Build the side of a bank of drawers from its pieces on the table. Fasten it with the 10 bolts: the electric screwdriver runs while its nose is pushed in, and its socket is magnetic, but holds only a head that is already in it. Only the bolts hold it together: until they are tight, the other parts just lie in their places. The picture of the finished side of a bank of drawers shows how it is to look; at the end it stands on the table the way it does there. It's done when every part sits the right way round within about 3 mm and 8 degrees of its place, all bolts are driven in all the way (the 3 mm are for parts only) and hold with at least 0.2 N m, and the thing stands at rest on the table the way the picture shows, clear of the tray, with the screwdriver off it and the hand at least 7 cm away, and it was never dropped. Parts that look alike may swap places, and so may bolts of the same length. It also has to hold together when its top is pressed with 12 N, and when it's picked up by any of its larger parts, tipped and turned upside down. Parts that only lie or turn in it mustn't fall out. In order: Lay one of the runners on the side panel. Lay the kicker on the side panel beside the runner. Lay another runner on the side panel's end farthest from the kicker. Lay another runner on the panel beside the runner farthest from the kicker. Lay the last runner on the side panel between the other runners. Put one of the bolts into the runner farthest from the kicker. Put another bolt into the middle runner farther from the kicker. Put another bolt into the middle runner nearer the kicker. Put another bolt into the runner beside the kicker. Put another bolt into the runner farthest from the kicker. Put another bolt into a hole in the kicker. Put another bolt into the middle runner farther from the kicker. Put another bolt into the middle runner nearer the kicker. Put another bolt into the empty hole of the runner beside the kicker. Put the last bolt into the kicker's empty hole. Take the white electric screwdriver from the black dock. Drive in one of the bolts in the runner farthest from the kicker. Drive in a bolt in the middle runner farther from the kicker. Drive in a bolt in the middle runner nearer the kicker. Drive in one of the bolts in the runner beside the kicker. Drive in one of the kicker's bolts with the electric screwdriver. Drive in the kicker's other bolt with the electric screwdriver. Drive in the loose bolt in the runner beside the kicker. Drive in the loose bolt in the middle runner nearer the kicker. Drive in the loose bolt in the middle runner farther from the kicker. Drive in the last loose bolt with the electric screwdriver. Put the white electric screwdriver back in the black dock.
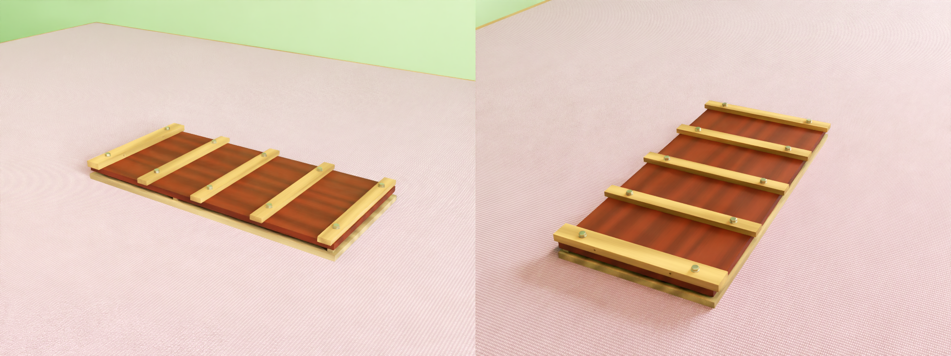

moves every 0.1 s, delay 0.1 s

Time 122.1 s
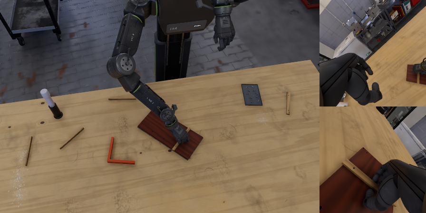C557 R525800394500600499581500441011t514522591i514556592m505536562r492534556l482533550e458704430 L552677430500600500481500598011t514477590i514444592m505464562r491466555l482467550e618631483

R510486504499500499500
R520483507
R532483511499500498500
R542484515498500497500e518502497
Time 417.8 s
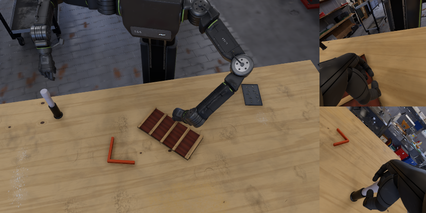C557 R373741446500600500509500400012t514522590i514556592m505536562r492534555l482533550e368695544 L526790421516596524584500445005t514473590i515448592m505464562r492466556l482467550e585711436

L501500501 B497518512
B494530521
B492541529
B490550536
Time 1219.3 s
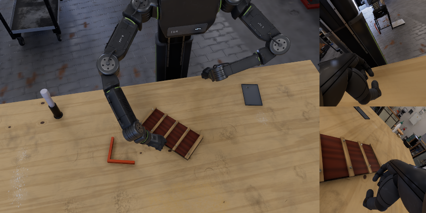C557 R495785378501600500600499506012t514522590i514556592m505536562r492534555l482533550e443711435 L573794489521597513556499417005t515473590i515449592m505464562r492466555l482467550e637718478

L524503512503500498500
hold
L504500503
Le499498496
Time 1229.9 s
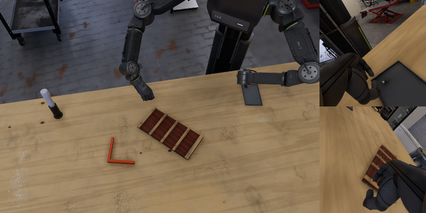C557 R481785447500600499580499440012t514522590i514556592m505536562r492534555l482533550e479711524 L622796479528596497489500401005t515473590i515449592m505464562r492466555l482467550e661716432

L512516497
L511516498
L508514499499499500500
L504510500
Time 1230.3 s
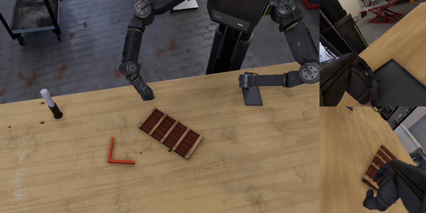C557 R481785447500600499580499440012t514522590i514556592m505536562r492534555l482533550e479711524 L625801478528596497489500401005t515473590i515449592m505464562r492466555l482467550e663717433

L501507500
L500504499
L500502498
L501503496
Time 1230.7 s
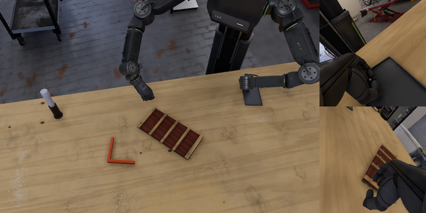C557 R481785447500600499580499440012t514522590i514556592m505536562r492534555l482533550e479711524 L626804478528596497490500401005t515473590i515449591m505464562r492466555l482467550e663718434

L501503496
L501503497
L501503498
Lt499497501i500504501
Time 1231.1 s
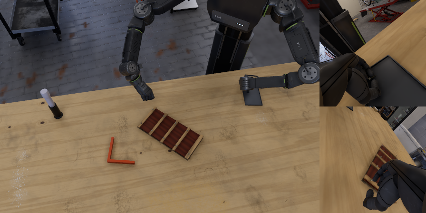C557 R481785447500600499580499440012t514522590i514556592m505536562r492534555l482533550e479711524 L626804477528596497490500401003t515472589i515449591m505464562r492466555l482467550e663718434

hold
hold
Lt500498501i501504501
Lt500498501
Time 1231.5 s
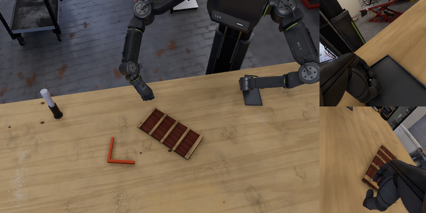C557 R481785447500600499580499440012t514522590i514556592m505536562r492534555l482533550e479711524 L626804476528596497490500401000t515469590i515452591m505464562r492466555l482467550e663718434

Li500504501
Lt500497501i500503500
Lt499497501
Lt499500500i500501500l500500499
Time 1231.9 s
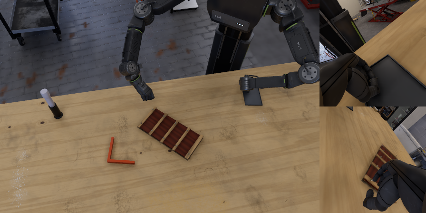C557 R481785448500600499580499440012t514522590i514556592m505536562r492534555l482533550e479711524 L626804476528596497490500401000t515468590i516456591m505464562r492466555l482467550e663718434

Lt499500499i500502499m500500498r500500498l500500498
Lm500500497
Lt500499500r500500497l501500498
Lm500500497l501500498
Lr500500498
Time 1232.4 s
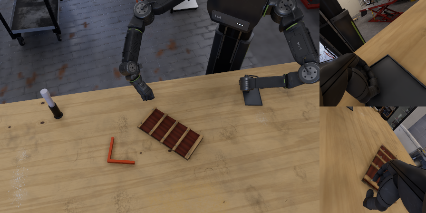C557 R481785448500600499580499440012t514522590i514556592m505536562r492534555l482533550e479711524 L626804476528596497490500401000t515468589i516457590m505463559r492466552l482467548e663718434

Lm500500498l500500498
Lr499499499
L501502500m500500499r499499499l500499499
L501500500
L501498500
L501494500
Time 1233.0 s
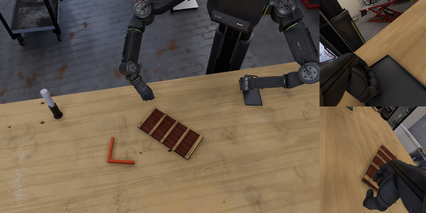C557 R481785447500600499580499440012t514522590i514556592m505536562r492534555l482533550e479711524 L626804476528596497490500401000t515468589i516456591m505463557r491465551l482466546e663718434

L501490500t500498500
L501486501
L501485501t500498499i500502499
L501486501
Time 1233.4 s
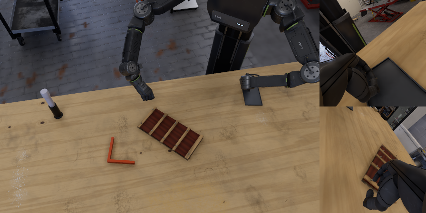C557 R481785447500600499580499440012t514522590i514556592m505536562r492534555l482533550e479711524 L626800476527596497490499401000t515467590i516456591m505463557r491465551l482466546e665716434

L501489500
L500493501
L500497501
hold
